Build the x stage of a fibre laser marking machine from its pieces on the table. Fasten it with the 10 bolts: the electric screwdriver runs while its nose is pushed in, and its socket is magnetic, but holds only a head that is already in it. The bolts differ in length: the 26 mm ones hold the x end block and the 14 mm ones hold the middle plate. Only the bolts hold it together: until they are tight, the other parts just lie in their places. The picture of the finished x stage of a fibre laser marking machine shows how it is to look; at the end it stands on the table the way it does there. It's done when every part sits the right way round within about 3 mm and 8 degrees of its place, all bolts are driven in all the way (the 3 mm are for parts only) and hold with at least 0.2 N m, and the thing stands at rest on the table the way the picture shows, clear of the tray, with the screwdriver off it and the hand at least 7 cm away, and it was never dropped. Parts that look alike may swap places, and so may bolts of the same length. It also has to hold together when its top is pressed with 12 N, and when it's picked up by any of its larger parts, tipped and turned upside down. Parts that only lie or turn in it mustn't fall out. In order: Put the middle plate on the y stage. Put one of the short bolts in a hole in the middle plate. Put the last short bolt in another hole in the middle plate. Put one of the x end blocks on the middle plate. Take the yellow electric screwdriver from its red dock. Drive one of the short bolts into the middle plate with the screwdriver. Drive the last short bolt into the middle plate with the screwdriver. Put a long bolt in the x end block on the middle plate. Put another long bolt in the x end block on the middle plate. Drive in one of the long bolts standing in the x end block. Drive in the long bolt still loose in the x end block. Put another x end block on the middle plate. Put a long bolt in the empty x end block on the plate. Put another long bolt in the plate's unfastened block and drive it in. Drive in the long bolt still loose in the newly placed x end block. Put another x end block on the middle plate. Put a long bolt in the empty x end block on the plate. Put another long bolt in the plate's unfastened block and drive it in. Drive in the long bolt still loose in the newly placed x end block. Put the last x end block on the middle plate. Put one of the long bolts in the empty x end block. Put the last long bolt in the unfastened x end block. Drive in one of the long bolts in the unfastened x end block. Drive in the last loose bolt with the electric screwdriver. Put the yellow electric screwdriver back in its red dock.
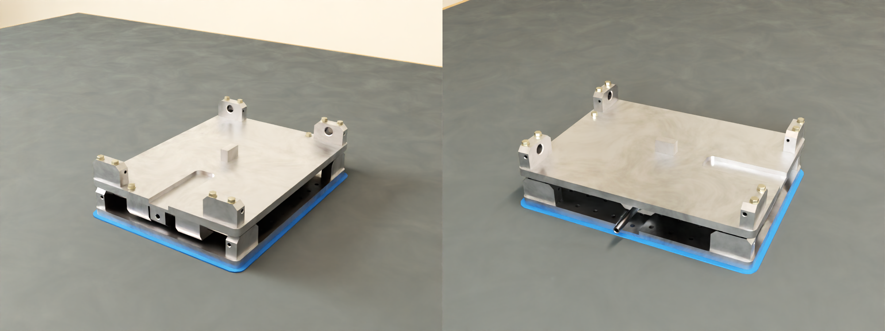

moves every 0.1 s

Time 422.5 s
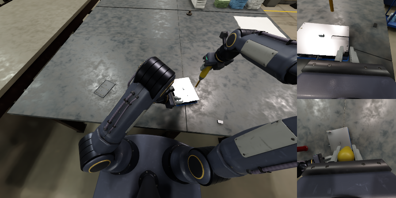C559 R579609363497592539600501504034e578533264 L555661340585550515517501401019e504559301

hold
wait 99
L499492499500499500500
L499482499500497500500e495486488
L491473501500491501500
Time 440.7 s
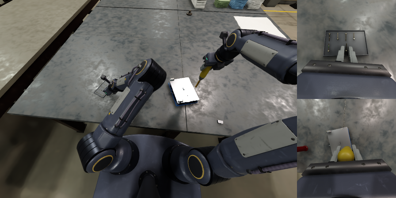C559 R579609363497592539600501504034e578533264 L422670373441571540557501582013e501574317

L499500499
hold
hold
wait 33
L499497499
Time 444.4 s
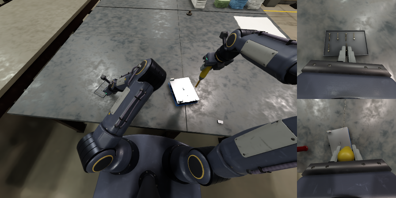C559 R579609363497592539600501504034e578533264 L422670373441571540557501582006e501574317

L499489499
L501478500499500498500
L508468499497502494500
L515463497494503491500
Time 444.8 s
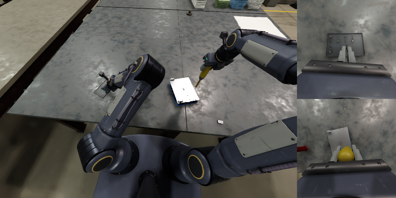C559 R579609362497592539600501504034e578533264 L423662373445574539558500582006e498564313

L526465494492503489500
L536471491492503489500
L543476489492503489500
L545481487491503489500
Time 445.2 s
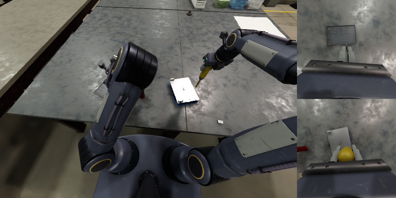C559 R579609363497592539600501504034e578533264 L438649369459585532562500579006e491548299

L547485487491503489500
L548487487491504489500
L548489487491503489500
L548491487491503489500
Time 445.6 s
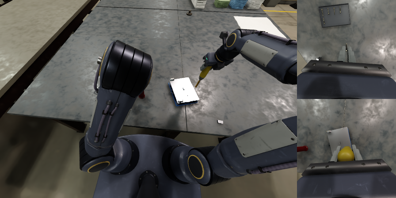C559 R579609363497592539600501504034e578533264 L458643364474594522565500576006e488541290

L551493486491503489500
L550494487491503489500
L549494489491504489500
L550495489490504489500
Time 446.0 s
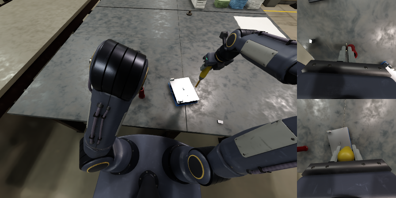C559 R579609363497592539600501504034e578533264 L479640359490599510569500572006e486539287

L551496488490503489500
L550497488491503489500
L550498488490503489500
L549500488490503490500
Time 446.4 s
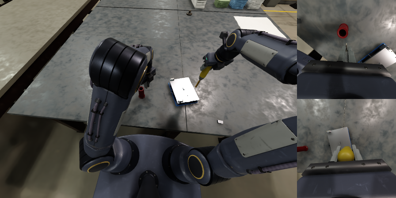C559 R579609363497592539600501504034e578533264 L501639354505600495573500569006e486540290

L549500488490503490500
L549500487490503489500e509511512
L549500486490503489500
L548502486490503490500
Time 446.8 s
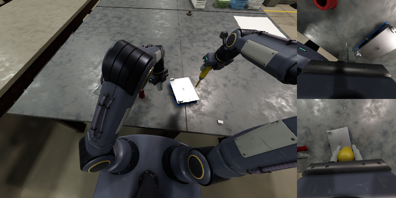C559 R579609363497592539600501504034e578533264 L522639348519596480576499566006e489544295

L550504486489503490500
L549507487490503491500
L548510488490503491500
L543513489489503490500
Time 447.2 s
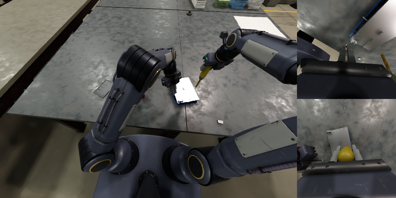C559 R579609363497592539600501504034e578533264 L543642343529589465578499562006e495552302

L530518492489503490500
L516520495490503491500e506525523
L506517497492502493500
L501511498494502495500
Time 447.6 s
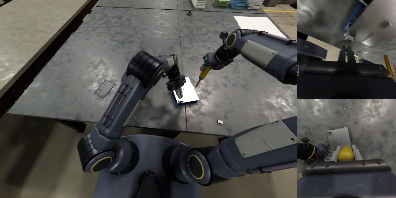C559 R579609362497592539600501504034e578533264 L552650340538578450581499559006e497562311

L498506499497501497500
L498504499
hold
hold
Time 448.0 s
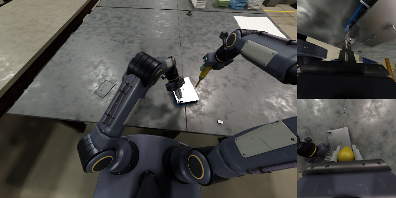C559 R579609362497592539600501504034e578533264 L552652340539576448581498558006e497564313

hold
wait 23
L499500500502500498500
L500501500503500497500
hold
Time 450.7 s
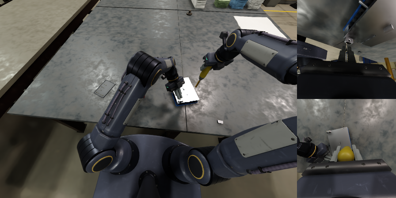C559 R579609362497592539600501504034e578533264 L552652340541576450581495558006e496563313

hold
hold
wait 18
L498500499
L499501499
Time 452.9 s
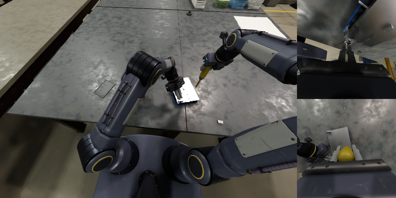C559 R579609362497592539600501504034e578533264 L552653340541576450581495558006e496563313

hold
hold
L499500500
hold
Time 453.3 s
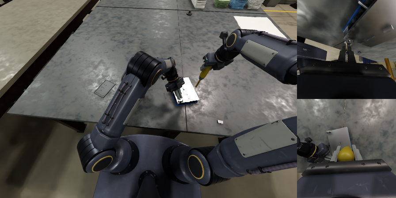C559 R579609362497592539600501504034e578533264 L552653341541576450581495558006e497564313

L499501499
L499501499
L499501499
L499502500
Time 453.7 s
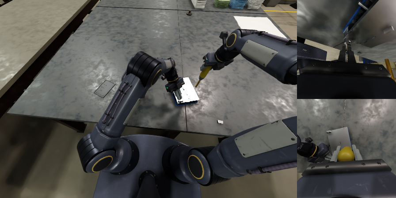C559 R579609362497592539600501504034e578533264 L552654340541576450581495558006e497564313

L498503500
L498504499
L498504498
L499504498
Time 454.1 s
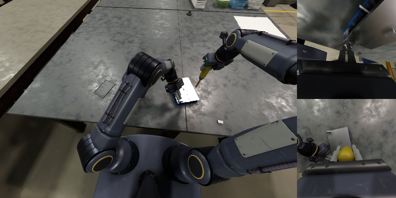C559 R579609362497592539600501504034e578533264 L552656340541576450581495558006e497565314

L499504499
L499504499
L499503499
hold
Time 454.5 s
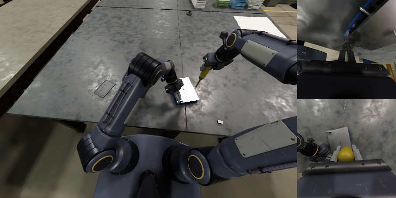C559 R579609362497592539600501504034e578533264 L552657340541576450581495558006e497566315

hold
hold
hold
L499500499500500500514
L499500499500500500505
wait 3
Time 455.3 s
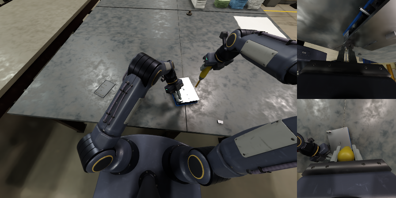C559 R579609362497592539600501504034e578533264 L552658340541576450581495558011e497566315

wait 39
L499498499
L498491499
L497483500
L487477502500499500500
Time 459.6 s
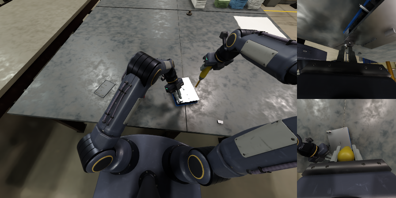C559 R579609362497592539600501504034e578533264 L552654340541576450581495558011e496564314

L475475504500498501500
L462478506500497501500
L454484507500496501500e478483498
L450490507499496501500
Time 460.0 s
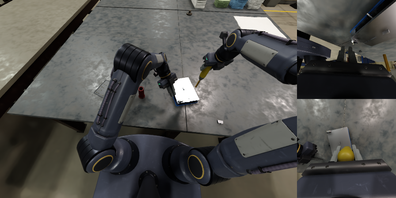C559 R579609362497592539600501504034e578533264 L538646343542577452579495562011e488555312

L450493507499497501500
L450495507499497501500
L448496508499497502500
L447498507499497502500e479494504
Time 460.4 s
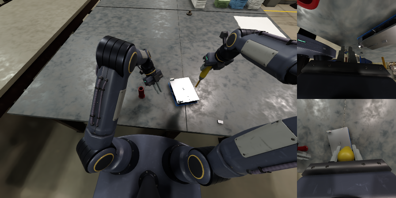C559 R579609362497592539600501504034e578533264 L517643347544577453575498566011e477551313

L446499507500496501500
L448499506500496501500
L450499505499497502500
L450500506499497502500e483502507
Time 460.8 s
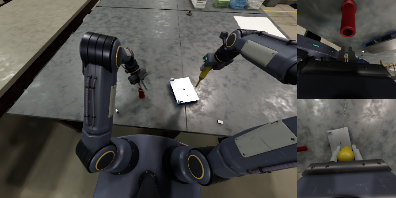C559 R579609362497592539600501504034e578533264 L495643350545577455572499570011e467549315

L448501508499497501500
L447501508499496501500
L447501508499496501500
L448502507500497502500
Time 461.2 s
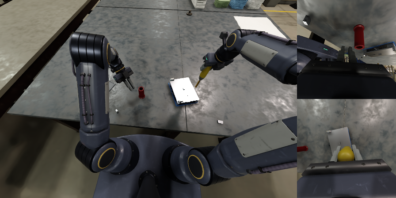C559 R579610362497592539600501504034e578533264 L473644354546577456568501574011e458551318

L449503507500497502500
L449504507499496501500e482512512
L448504506499496501500
L450505506499497501500
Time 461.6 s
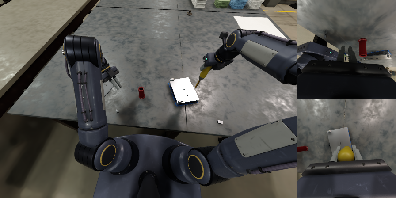C559 R579610362497592539600501504034e578533264 L451646357547578458563503577011e450555323

L450506507499497501500
L448508508499496502500
L449509508500496502500
L449511509500497501500
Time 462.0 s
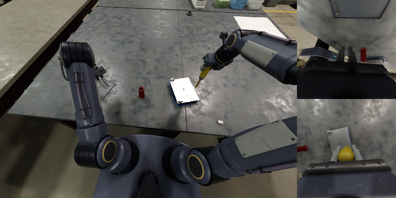C559 R579610362497592539600501504034e578533264 L430649361548578460559505580011e439564328

L451513509499497501500e473534514
L454518509499496501500
L457523508500496501500
L467528505500496501500
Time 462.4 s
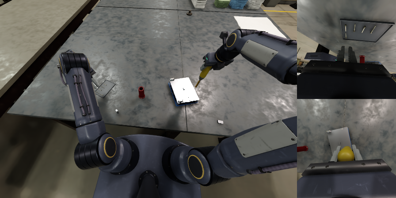C559 R579609362497592539600501504034e579533264 L409656365549578461555507583011e426578333

L482529501499496501500
L494523499499497501500
L500513499500498501500
L501507499
